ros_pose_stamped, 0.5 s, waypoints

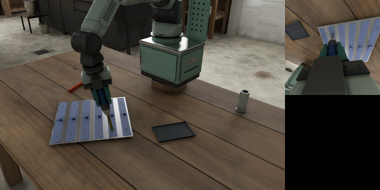R 510 101 152, -17 6 -98, 79 -59 -17, 31. Camera 975 748 609, -63 -61 -48, -70 72 0
pose: {position: {x: 0.5098, y: 0.1014, z: 0.1522}, orientation: {x: -0.889, y: -0.450, z: 0.061, w: 0.063}}
gripper: {position: 0.0310}

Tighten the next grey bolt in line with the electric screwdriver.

pose: {position: {x: 0.4963, y: 0.1041, z: 0.1558}, orientation: {x: -0.891, y: -0.452, z: 0.027, w: 0.033}}
gripper: {position: 0.0000}
